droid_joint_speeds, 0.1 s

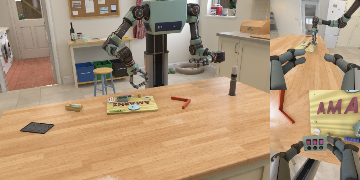R joints -2 45 99 71 -89 107, 421 -345 115, 4 44 -89, -16 -88 -44, 61, tips 0 -40 146, 12 39 147, -12 39 147. L joints -3 8 97 93 -89 4, 404 49 207, 0 -100 -9, -100 0 0, 44, tips 0 31 130, 12 -30 131, -12 -30 131. Torso joints 762. Base. Camera 1844 -870 617, -89 30 -34, 33 94 -4

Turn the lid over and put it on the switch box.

[0.02, 0.07, -0.09, -0.45, -0.02, 0.04, 0.63, 0.000, 0.000, 0.000, 0.000, 0.000, 0.000, 0.000, 0.000, 0.000, 0.00, 0.00, 0.01, 0.00, 0.00, 0.00, 0.64, 0.000, 0.000, 0.000, 0.000, 0.000, 0.000, 0.000, 0.000, 0.000, 0.000, 0.000, 0.000, 0.00]
